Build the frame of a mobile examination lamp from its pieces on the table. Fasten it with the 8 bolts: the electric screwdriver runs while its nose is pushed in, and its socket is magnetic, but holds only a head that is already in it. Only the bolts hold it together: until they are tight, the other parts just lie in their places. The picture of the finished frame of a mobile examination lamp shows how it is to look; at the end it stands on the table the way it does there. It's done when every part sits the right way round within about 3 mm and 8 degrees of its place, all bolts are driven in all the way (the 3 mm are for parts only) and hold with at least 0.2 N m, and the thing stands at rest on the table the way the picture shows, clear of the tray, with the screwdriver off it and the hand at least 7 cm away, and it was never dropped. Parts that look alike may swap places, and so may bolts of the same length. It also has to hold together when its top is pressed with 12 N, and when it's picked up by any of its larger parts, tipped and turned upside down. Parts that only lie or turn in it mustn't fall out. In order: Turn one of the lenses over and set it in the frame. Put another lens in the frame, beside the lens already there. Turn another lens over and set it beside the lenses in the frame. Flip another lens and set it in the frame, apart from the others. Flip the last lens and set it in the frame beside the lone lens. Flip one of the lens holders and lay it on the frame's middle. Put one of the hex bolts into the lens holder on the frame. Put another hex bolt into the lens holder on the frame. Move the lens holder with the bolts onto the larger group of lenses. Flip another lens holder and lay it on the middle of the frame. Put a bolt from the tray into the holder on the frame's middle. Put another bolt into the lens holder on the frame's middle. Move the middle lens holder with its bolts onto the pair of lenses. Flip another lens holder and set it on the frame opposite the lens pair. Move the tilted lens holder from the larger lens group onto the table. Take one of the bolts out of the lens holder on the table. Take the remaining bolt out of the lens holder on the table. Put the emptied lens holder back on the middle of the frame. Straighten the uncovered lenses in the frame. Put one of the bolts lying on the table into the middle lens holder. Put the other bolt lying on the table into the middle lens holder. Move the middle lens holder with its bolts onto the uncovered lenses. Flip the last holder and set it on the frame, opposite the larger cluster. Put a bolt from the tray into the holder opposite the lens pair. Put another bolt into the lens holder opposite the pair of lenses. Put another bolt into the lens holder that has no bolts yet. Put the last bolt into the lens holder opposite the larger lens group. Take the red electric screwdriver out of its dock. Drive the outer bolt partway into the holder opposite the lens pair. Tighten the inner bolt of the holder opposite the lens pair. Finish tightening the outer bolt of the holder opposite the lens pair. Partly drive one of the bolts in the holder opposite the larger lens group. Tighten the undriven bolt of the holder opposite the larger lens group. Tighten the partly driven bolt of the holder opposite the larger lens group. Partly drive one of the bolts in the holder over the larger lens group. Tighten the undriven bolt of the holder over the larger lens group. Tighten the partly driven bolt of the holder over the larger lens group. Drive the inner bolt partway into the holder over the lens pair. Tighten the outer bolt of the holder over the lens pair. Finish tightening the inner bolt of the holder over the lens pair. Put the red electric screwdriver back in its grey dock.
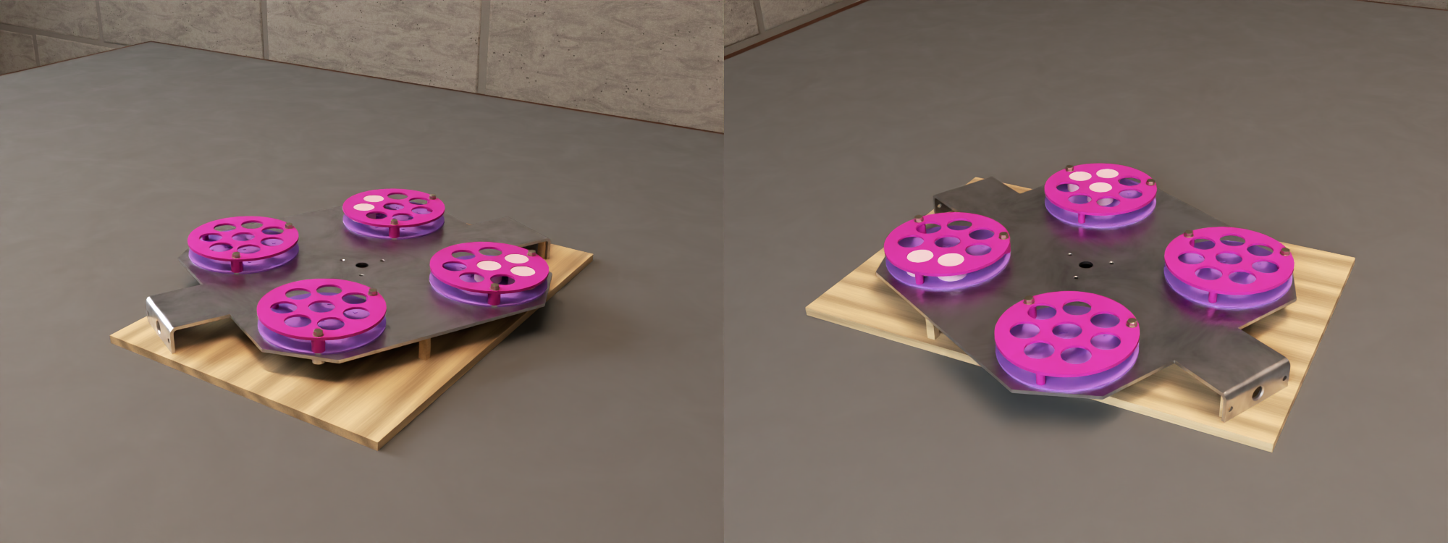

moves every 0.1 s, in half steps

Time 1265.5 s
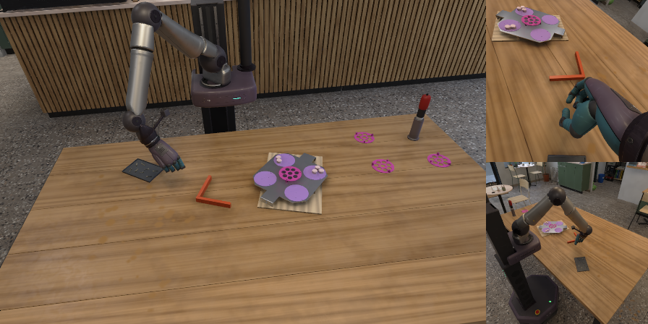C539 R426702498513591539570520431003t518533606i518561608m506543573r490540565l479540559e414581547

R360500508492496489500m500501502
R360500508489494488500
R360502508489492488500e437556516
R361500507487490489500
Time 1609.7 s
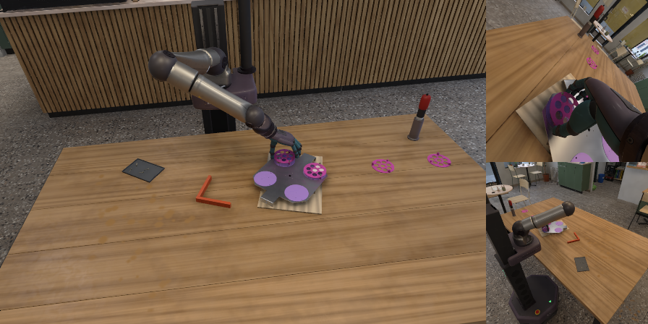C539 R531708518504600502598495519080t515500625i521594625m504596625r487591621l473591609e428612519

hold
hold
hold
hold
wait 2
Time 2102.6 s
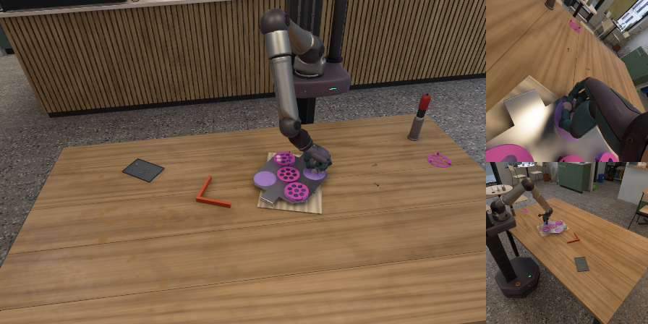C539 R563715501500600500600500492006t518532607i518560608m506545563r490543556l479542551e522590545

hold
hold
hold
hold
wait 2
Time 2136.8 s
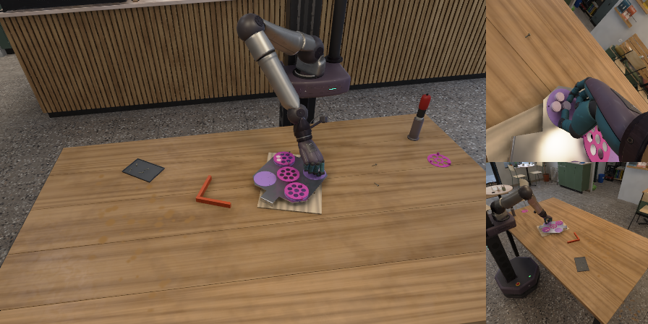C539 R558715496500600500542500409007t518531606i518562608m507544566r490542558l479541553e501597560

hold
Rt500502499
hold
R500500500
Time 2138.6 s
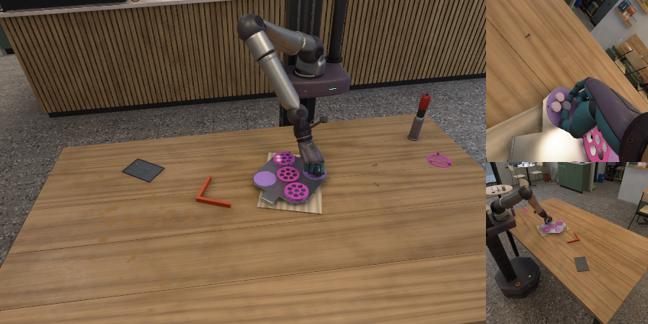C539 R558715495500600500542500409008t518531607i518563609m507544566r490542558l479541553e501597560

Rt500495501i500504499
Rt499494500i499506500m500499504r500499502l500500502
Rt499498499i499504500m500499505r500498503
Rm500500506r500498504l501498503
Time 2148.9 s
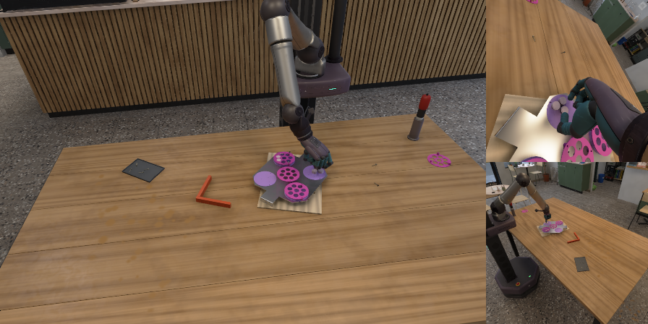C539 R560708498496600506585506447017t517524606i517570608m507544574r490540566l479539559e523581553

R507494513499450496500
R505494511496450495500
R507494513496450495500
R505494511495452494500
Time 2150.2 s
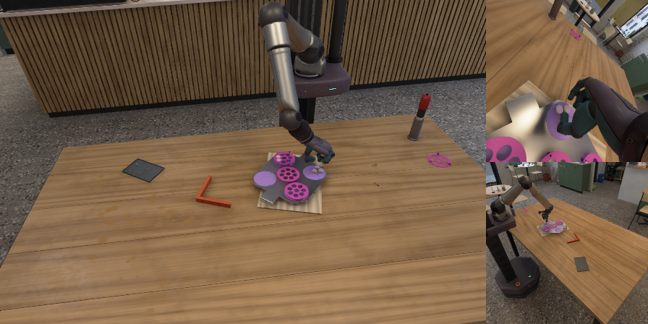C539 R563706501500600500600500498017t517524606i517570608m507544574r490540566l479539559e521586550

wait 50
R501504502
R500512503
R500524503
R498532501
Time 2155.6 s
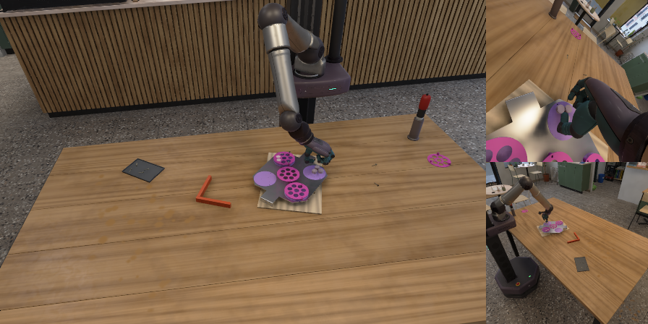C539 R563709501500600500600500498017t517524606i517570608m507544574r490540566l479539559e520587549

R498536501e499524481
R500534503
R500528503
R500522503
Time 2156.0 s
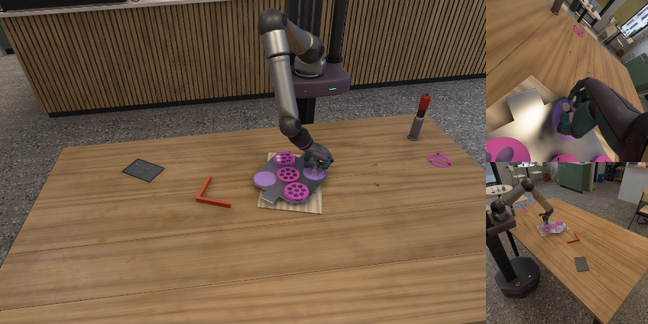C539 R562714501500600500600500498017t517524606i517570608m507544574r490540566l479539559e520590547

R500514500
R500508500
hold
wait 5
Ri500499500
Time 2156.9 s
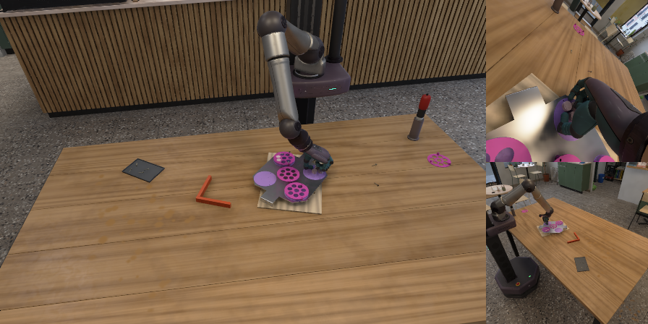C539 R562715501500600500600500498017t517524606i517570608m507544574r490540566l479539559e519592546

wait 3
Ri500501500
Rt500501500i500499500
Rt500505500i500495500
hold
Ri500495500
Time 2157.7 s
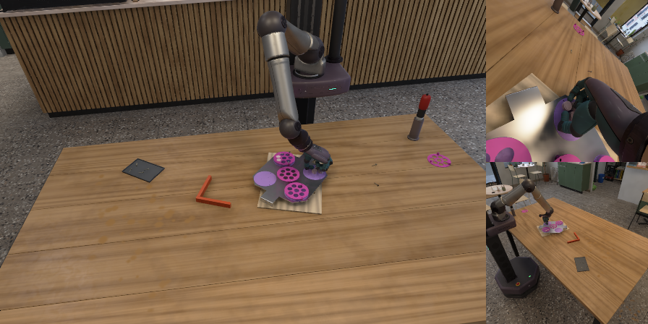C539 R562715501500600500600500498013t517527606i517566608m507544574r490540566l479539559e519592546

Rt500502500i500495500
Ri500495500
R500500503t500502500i500501500
Rt500500499i500499500
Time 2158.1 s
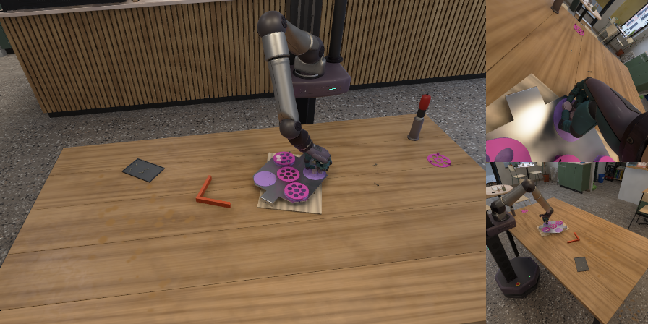C539 R562715501500600500600500498008t517530607i518562608m507544574r490540566l479539559e519592546

R500500503t501501499i501497499m500500499r500500499
Rt501501499i501495498m500500497r500500497l500500498
Rt501502499i501495498
Rt500503499m500500497r500500497l501500497
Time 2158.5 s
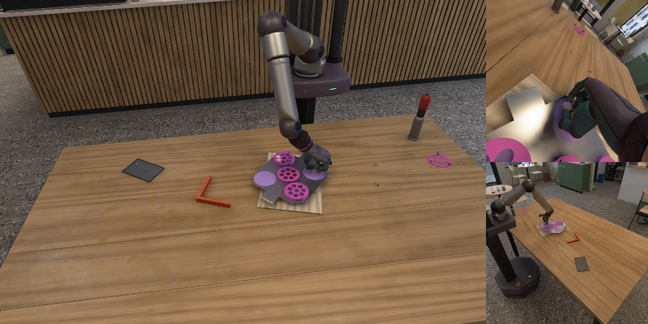C539 R563715501500600500600500498007t518531606i518561608m507544571r490540564l479539558e519592546

Rm500500497r500500497
Rm500500497l500500497
Rt500502499m500500497r500500497
Rm500500497r500501498l500501499
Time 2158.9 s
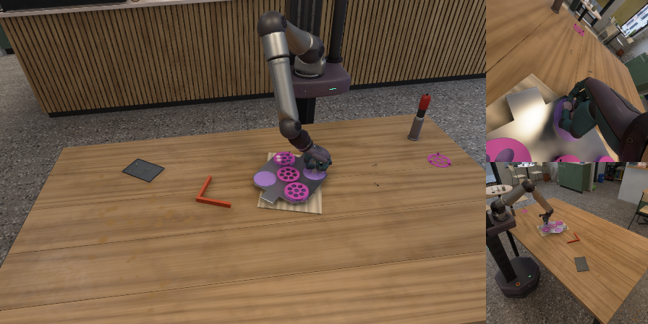C539 R562715501500600500600500498006t518532606i518562608m507544567r490540560l479539554e519592546

Ri501495498m500501498r500501498l500501499
Rt500503499i501494498m500501498l500501499
Rm500501498r500501498l500501498
Rt500503498
Ri501494497m500500499r500501498
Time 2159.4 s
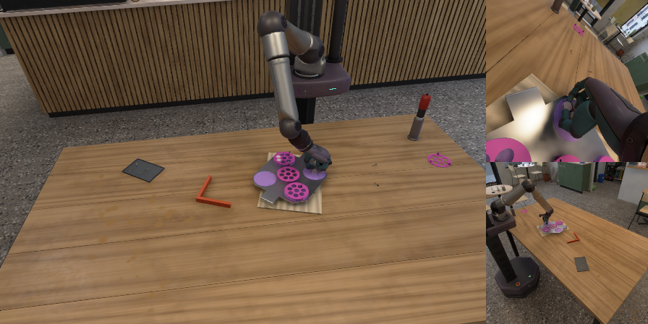C539 R562715501500600500600500498007t518532606i518561608m507545564r490542557l479540552e519592546

Rm500500499l500501499
hold
hold
hold
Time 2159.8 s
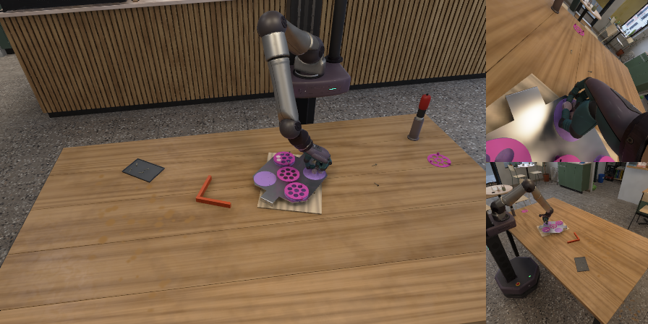C539 R562715501500600500600500498006t518532606i518561608m507545563r490543556l479541551e519592546

hold
hold
hold
hold
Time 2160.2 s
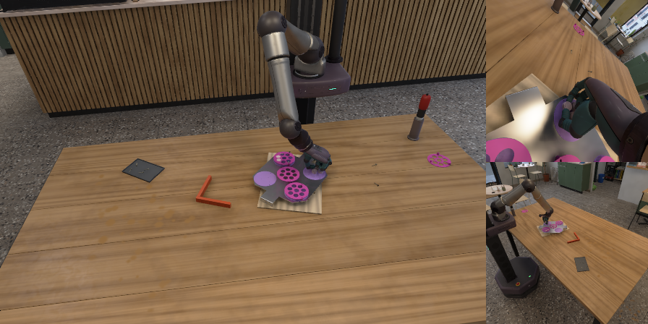C539 R562715501500600500600500498006t518532606i518561608m507545563r490543556l479541551e519592546

hold
Rt500501500i500497499
Rt500500501i500499500
Rt500498500i500502500
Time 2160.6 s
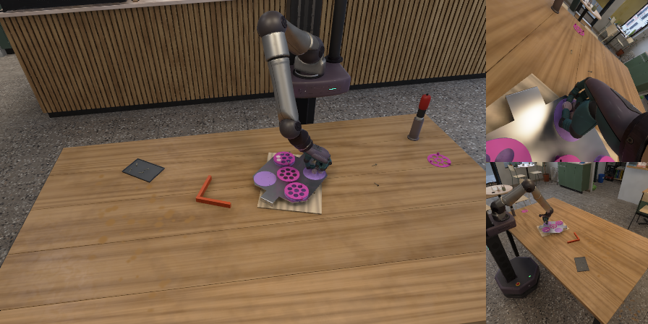C539 R562715501500600500600500498006t518532606i518561608m507545563r490543556l479541551e519592546

Rt500495501i500505500
Rt499492501i499509500m500499502r500499502l500499502
R501498502i498509500m500499506r500499505l500499504
Rm500498507r500499505l500499505
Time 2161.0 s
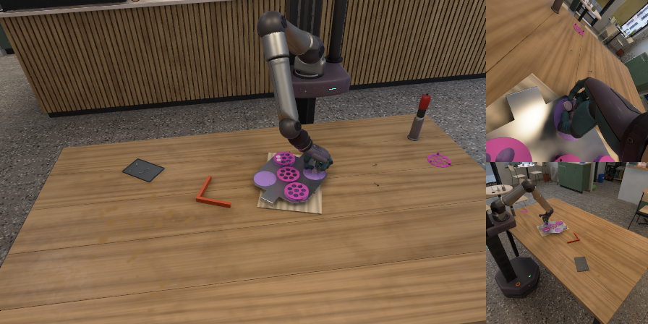C539 R562715501500600500600500498016t517525607i517569608m507544566r490542558l479540553e519592546

Rt499498500m500500506r500499506l500499505
Ri500499500m500500505r500499505l500499504
Rt500499499
Rt501500500i500498500
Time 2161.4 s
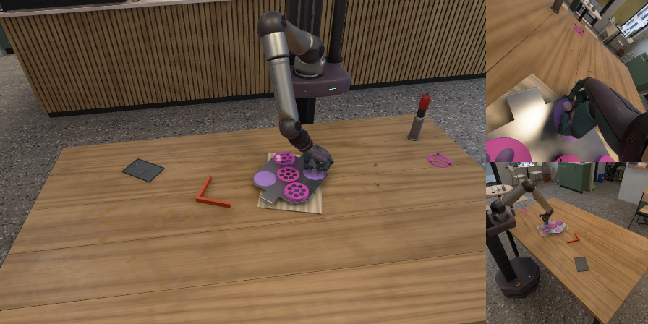C539 R562715501500600500600500498018t516524606i517570608m507543573r490540565l479539559e519592546

Rr500500501
Rt500501500m499500501
hold
hold
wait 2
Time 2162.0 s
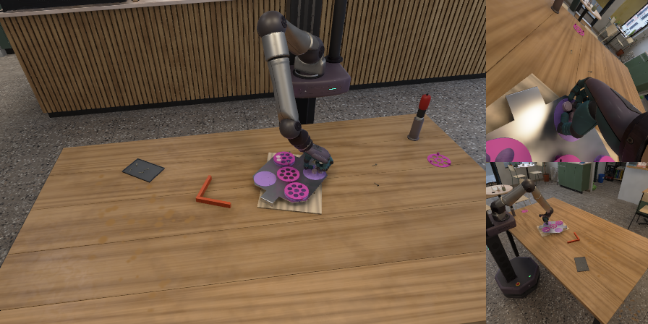C539 R562715501500600500600500498017t517524606i517569608m506543574r490540566l479539559e519592546

hold
hold
hold
hold
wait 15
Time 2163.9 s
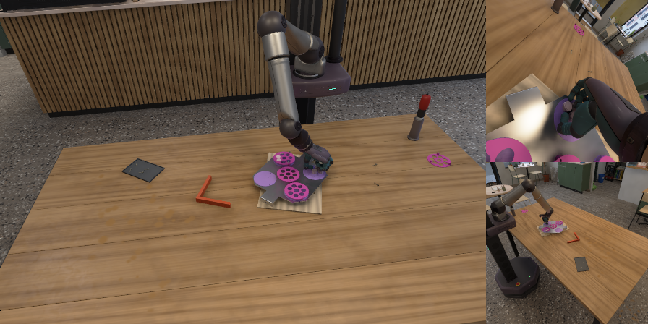C539 R562715501500600500600500498017t517524606i517569608m506543574r490540566l479539559e519592546

hold
hold
hold
hold
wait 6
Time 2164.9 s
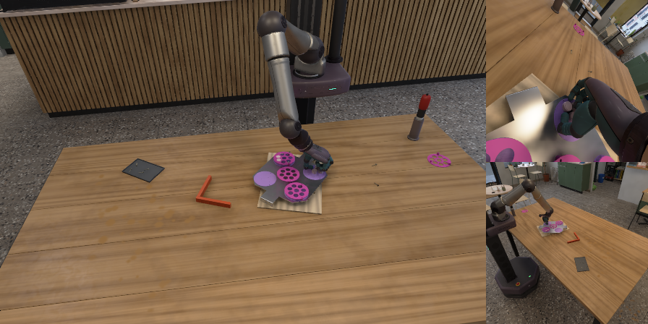C539 R562715501500600500600500498017t517524606i517569608m506543574r490540566l479539559e519592546

hold
hold
hold
hold
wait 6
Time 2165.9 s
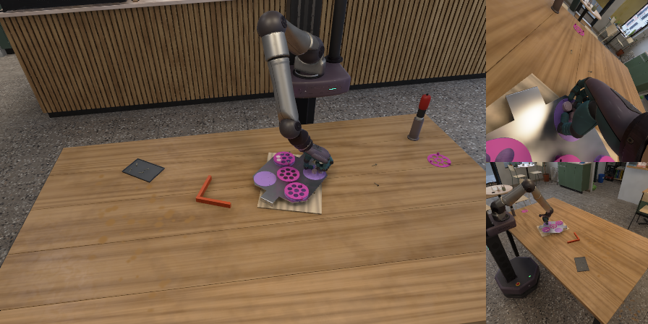C539 R562715501500600500600500498017t517524606i517569608m506543574r490540566l479539559e519592546

hold
hold
hold
hold
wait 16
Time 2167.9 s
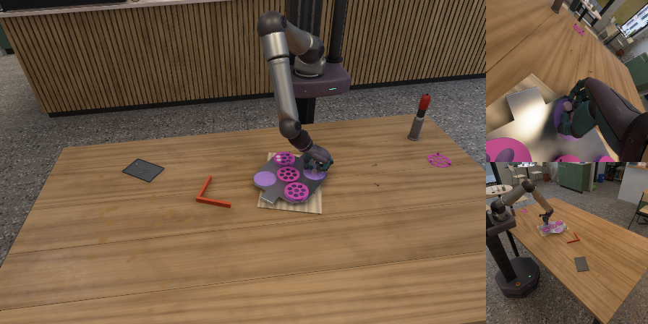C539 R562715501500600500600500498017t517524606i517569608m506543574r490540566l479539559e519592546

hold
hold
hold
hold
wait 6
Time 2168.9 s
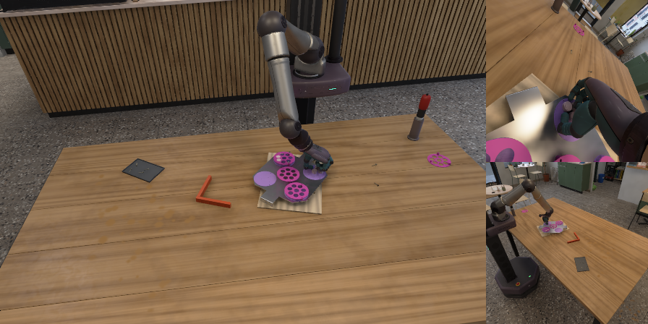C539 R562715501500600500600500498017t517524606i517569608m506543574r490540566l479539559e519592546

hold
hold
hold
hold
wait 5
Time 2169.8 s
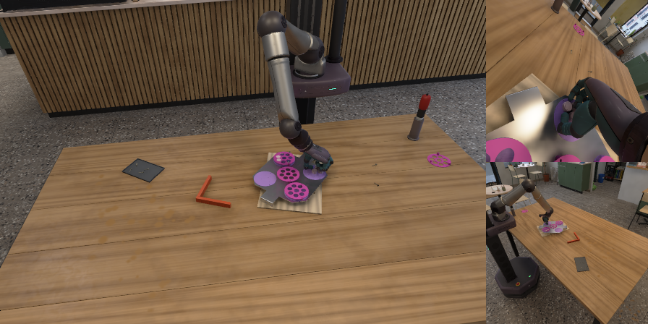C539 R562715501500600500600500498017t517524606i517569608m506543574r490540566l479539559e519592546

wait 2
Rt501504500i501495500
hold
R501496502t500504500i500495500
Ri500495500
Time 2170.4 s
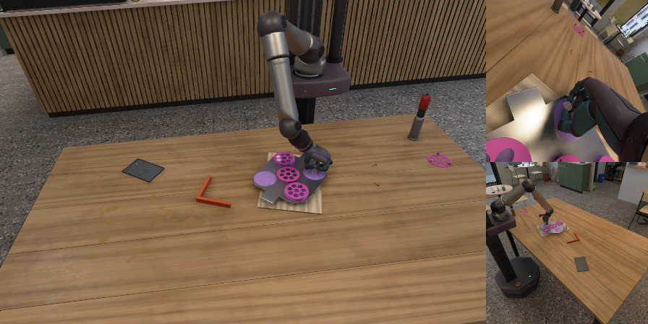C539 R562715501500600500600500498011t518528606i518565608m506543574r490540566l479539559e519592546

Rt500502500i501495500
Rt500502500i501495500
Rt500500499i500499500
Rt500501499i500498498m500500499r500500499
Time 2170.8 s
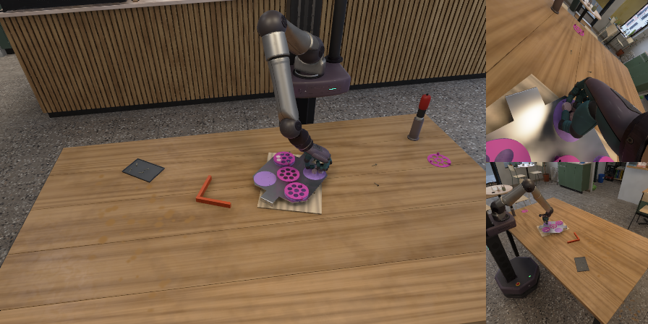C539 R563715501500600500600500498009t517529606i518562609m506543574r490540566l479539559e519592546

Rt500502499i500497498m501500497r500500497l500500497
Rt501503499i501496498
Rm500500497r500500497
Rm500500497r500500497l500501498
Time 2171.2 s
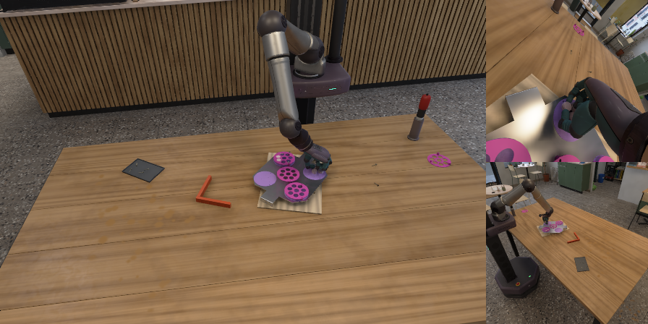C539 R563715501500600500600500498007t518531606i518561608m506543570r490540562l479539556e519592546

Ri500495498m500500497r500500497l500501498
Rt499502499m500500497r500500497l500501498
Rm500500497r500501498l500501498
Rm500501498
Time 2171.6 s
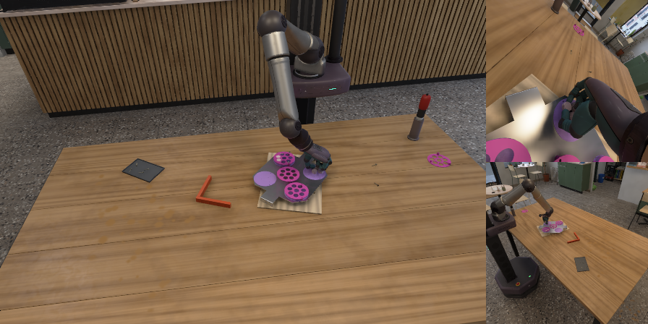C539 R563715501500600500600500498007t518531606i518562608m506543566r490541559l479541553e519592546

R500498500r500501499
R502498499m500501499
hold
hold
